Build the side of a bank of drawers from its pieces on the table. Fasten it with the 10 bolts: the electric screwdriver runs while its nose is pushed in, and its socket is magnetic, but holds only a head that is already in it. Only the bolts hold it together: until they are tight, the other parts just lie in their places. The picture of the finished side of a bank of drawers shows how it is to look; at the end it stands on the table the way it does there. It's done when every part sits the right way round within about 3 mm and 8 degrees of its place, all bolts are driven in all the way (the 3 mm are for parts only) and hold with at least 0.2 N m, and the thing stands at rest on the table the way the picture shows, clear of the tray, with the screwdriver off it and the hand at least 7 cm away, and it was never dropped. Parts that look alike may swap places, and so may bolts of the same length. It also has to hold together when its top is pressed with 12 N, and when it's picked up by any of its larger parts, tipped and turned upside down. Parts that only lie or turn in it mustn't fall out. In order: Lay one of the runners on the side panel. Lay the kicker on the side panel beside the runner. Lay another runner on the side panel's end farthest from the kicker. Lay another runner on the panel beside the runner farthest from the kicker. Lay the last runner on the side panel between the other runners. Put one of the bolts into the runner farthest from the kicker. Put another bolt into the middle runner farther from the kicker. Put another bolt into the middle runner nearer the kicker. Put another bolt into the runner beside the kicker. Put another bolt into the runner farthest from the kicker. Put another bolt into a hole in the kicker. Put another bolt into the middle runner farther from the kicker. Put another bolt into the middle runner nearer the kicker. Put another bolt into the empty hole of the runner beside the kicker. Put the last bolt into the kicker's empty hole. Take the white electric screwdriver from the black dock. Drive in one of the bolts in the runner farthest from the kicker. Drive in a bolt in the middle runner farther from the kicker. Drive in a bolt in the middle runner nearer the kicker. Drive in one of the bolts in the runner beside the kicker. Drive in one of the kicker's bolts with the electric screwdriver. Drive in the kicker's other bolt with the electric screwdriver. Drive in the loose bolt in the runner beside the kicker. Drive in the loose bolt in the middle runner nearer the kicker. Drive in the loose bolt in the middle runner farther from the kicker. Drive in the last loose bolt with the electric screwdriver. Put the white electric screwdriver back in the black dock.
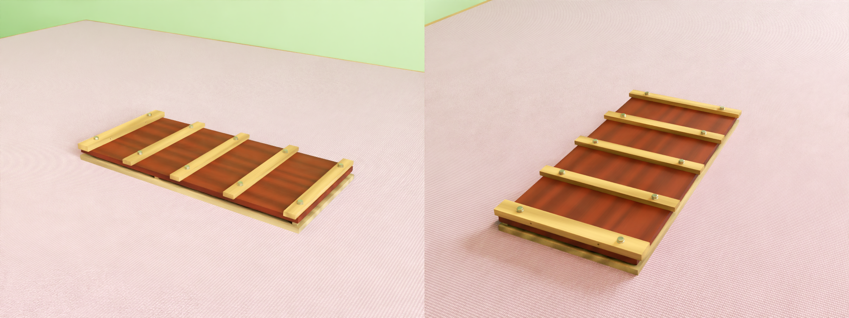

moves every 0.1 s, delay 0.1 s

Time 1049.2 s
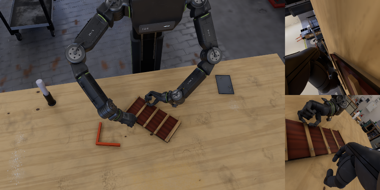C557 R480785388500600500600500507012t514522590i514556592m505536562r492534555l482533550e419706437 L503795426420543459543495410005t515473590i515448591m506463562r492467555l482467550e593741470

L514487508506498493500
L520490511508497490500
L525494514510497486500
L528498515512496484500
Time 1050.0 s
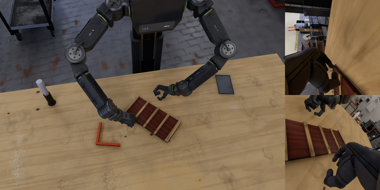C557 R480785388500600500600500507012t514522590i514556592m505536562r492534555l482533550e419706437 L520792435441573466550500413005t515473590i515448591m506463562r492467555l482467550e608727468

L531500515514496482500
L531500515514496482500
L530500515514495482500
L530501515513495482500
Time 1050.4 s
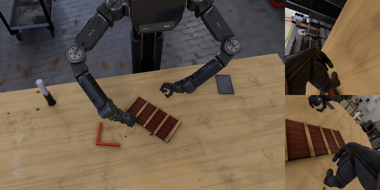C557 R480785388500600500600500507012t514522590i514556592m505536562r492534555l482533550e419706437 L531793440461589477555503417005t515473590i515448591m506463562r492467555l482467550e613719466

L530501515513495482500
L530502514513496483500
L530501514513496483500
L530501515513496482500
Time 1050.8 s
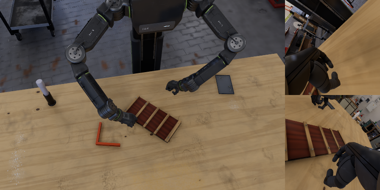C557 R480785388500600500600500507012t514522590i514556592m505536562r492534555l482533550e419706437 L543794446482598490561504421005t515473590i515448591m506463562r492467555l482467550e615713464

L531501516513496482500
L531502516514495482500
L530502516513495483500
L528502515512496484500
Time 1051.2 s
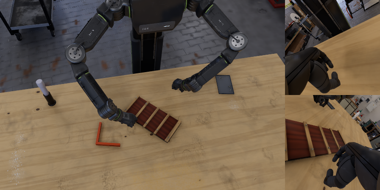C557 R480785388500600500600500507012t514522590i514556592m505536562r492534555l482533550e419706437 L554794451504600506567502425005t515473590i515448591m506463562r492467555l482467550e616710464

L523501512510497487500
L518501509508498489500
L511500506505498493500
hold
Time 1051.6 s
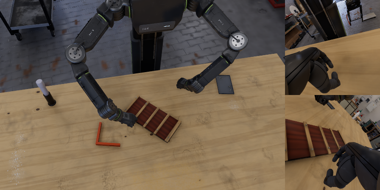C557 R480785388500600500600500507012t514522590i514556592m505536562r492534555l482533550e419706437 L563795456519596518570500428005t515473590i515448591m506463562r492467555l482467550e616708463

hold
hold
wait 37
B500501499
B499509496
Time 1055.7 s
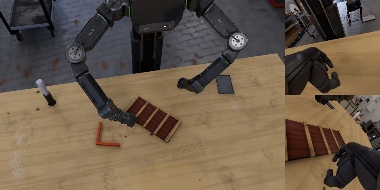C557 R480785388500600500600500507012t514522590i514556592m505536562r492534555l482533550e419706437 L564795456520596520570500429005t515473590i515448591m506463562r492467555l482467550e616708463

B498522489
B498536481
R505497503 B497547475
B497556472
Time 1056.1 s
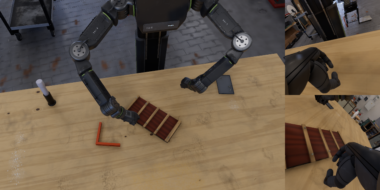C557 R484785392500600500600500503012t514522590i514556592m505536562r492534555l482533550e425706442 L571795457521596519567500426005t515473590i515448591m506463562r492467555l482467550e622708462

B497560470
B497560469
B497556471
B497548475
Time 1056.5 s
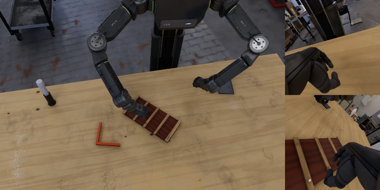C557 R498784401500600500600500494012t514522590i514556592m505536562r492534555l482533550e442706456 L590795457522596517560500420005t515473590i515448591m506463562r492467555l482467550e640708458

B498537480
B498523487
B499511494
B498510495
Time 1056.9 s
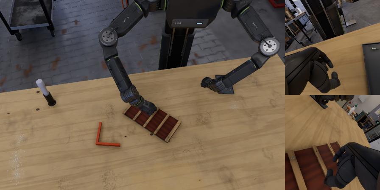C557 R506784405500600500599500489012t514522590i514556592m505536562r492534555l482533550e454706464 L600795457523596516556500417005t515473590i515448591m506463562r492467555l482467550e652708454

B495520490
B491534482
B488546475
B487555471
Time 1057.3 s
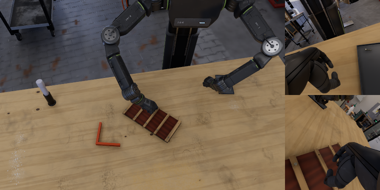C557 R509785410501600500599499485012t514522590i514556592m505536562r492534555l482533550e460706469 L606795458525596515553500415005t515473590i515448591m506463562r492467555l482467550e658708453

B486559469
B486558469
B487553471
B490546475
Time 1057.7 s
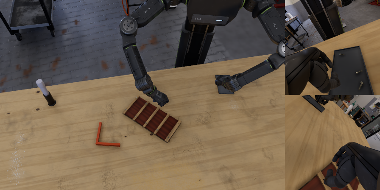C557 R525784421500600500597500476012t514522590i514556592m505536562r492534555l482533550e479706484 L625795460525596513545500411005t515473590i515448591m506463562r492467555l482467550e675708451

B492535481
B495522489
hold
L497499501
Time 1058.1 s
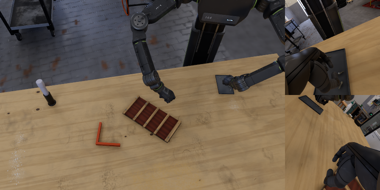C557 R533784425500600500596500471012t514522590i514556592m505536562r492534555l482533550e492706493 L635795460525596511541500409005t515473590i515448591m506463562r492467555l482467550e685708448

hold
hold
hold
hold
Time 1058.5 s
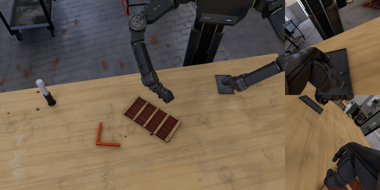C557 R531785425500600500596500471012t514522590i514556592m505536562r492534555l482533550e492706493 L634795460526596511541500409005t515473590i515448591m506463562r492467555l482467550e685708448

hold
hold
hold
hold
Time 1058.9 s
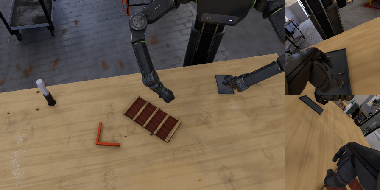C557 R532785425500600500596500472012t514522590i514556592m505536562r492534555l482533550e492706493 L634795460526596511541500409005t515473590i515448591m506463562r492467555l482467550e685708448

hold
hold
hold
hold
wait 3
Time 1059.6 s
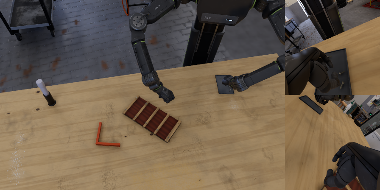C557 R532785425500600500596500472012t514522590i514556592m505536562r492534555l482533550e492706493 L634795460526596511541500409005t515473590i515448591m506463562r492467555l482467550e685708448

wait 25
L501500501
L503503502
L505508504
L507513507
L507516508
L506517508
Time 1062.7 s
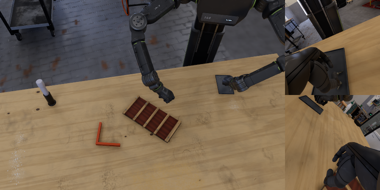C557 R532785425500600500596500472012t514522590i514556592m505536562r492534555l482533550e492706493 L635797461526596511541500409005t515473590i515448591m506463562r492467555l482467550e686710448

L505515506500500501500
L503512504
L502507501
L500504502
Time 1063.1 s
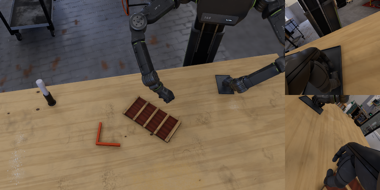C557 R532785425500600500596500472012t514522590i514556592m505536562r492534555l482533550e492706493 L637803463525596512541500409005t515473590i515448591m506463562r492467555l482467550e686713450

hold
L499501504t499500501
L499501504t499499500i500501500
L499502504t499497499i500502499m500500498r500500498l500500498
